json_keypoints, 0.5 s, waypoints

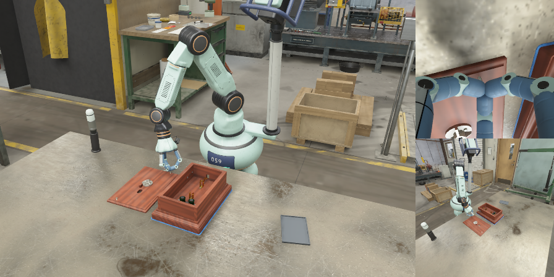R 317 -129 28, 20 28 -94, 55 76 35, 0, tips 0 -8 133, 7 4 132, -7 4 132. Base. Camera 1558 566 907, -82 -34 -45, -39 92 2
{"arm": {"points": [293.4, -163.2, 140.6, 311.9, -137.0, 24.5, 323.0, -121.9, 31.4], "thumb": [0.0, -7.7, 132.5], "index": [6.6, 4.1, 132.3], "middle": [-6.7, 3.9, 132.2]}, "base": [0.0, 0.0, 0.000]}

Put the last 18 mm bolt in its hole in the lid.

{"arm": {"points": [292.8, -167.2, 139.1, 311.2, -141.0, 23.0, 322.3, -125.8, 29.9], "thumb": [0.0, -2.6, 128.5], "index": [-0.4, 0.3, 127.3], "middle": [0.0, 0.0, 127.2]}}
